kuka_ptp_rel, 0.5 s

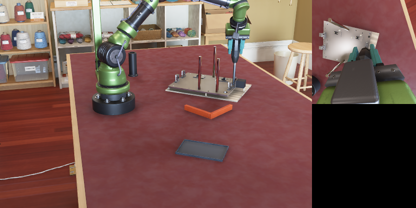R joints -20 41 -35 71 -107 -89 112, 536 75 178, 12 37 -92, 96 -29 0, 37. Camera -162 -1522 617, 20 91 -37, 98 -22 -1

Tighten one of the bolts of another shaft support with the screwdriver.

PTP_REL {A1 -0.02, A2 0.06, A3 -0.01, A4 0.11, A5 0.01, A6 0.16, A7 -0.16}
GRIP(20.4)
